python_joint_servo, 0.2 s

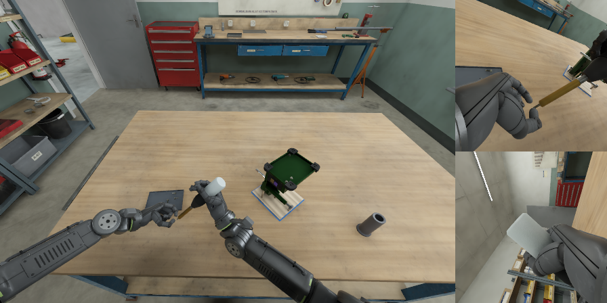R joints 12 14 -55 94 33 33 105, 431 90 249, 2 73 68, 100 4 -7, 0, tips 15 42 99, 17 45 104, 4 36 100, -10 41 103, -24 64 92. L joints 6 61 -39 106 105 -27 21, 410 174 88, -20 -86 -47, -96 7 27, 4, tips 14 -27 90, 15 -52 91, 6 -37 60, -9 -35 52, -18 -33 47. Torso joints 755. Base. Camera 135 2 670, 72 0 -69, 0 -100 0
right.servo_j([0.206, 0.252, -0.958, 1.636, 0.573, 0.572, 1.837])
right.gripper.move(0.000)
right.move_thumb(0.015, 0.042, 0.099)
right.move_index(0.017, 0.045, 0.104)
right.move_middle(0.004, 0.036, 0.100)
right.move_ring(-0.010, 0.041, 0.103)
right.move_little(-0.024, 0.064, 0.092)
left.servo_j([0.110, 1.072, -0.679, 1.854, 1.835, -0.477, 0.360])
left.gripper.move(0.004)
left.move_thumb(0.014, -0.027, 0.090)
left.move_index(0.015, -0.052, 0.091)
left.move_middle(0.006, -0.037, 0.060)
left.move_ring(-0.009, -0.035, 0.052)
left.move_little(-0.018, -0.033, 0.047)
torso.move(0.755)
base.move(0.000, 0.000, 0.000)

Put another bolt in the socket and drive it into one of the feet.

right.servo_j([0.196, 0.279, -0.912, 1.719, 0.594, 0.484, 1.809])
right.move_thumb(0.021, 0.067, 0.082)
right.move_index(0.016, 0.018, 0.087)
right.move_middle(0.004, 0.035, 0.099)
right.move_ring(-0.010, 0.039, 0.103)
right.move_little(-0.024, 0.063, 0.092)
left.servo_j([0.110, 1.062, -0.634, 1.800, 1.899, -0.553, 0.231])
left.gripper.move(0.006)
left.move_thumb(0.014, -0.026, 0.090)
left.move_index(0.014, -0.053, 0.091)
left.move_middle(0.005, -0.037, 0.061)
left.move_ring(-0.009, -0.035, 0.054)
left.move_little(-0.017, -0.033, 0.047)
